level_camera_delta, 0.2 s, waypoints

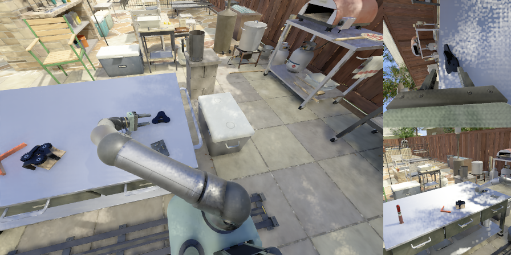R -272 598 538, 76 38 53, -29 93 -24, 53. Base. Head -13 52. Camera 651, 0 78 62, 100 0 0

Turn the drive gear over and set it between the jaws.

R505478501491497503478 B500499500
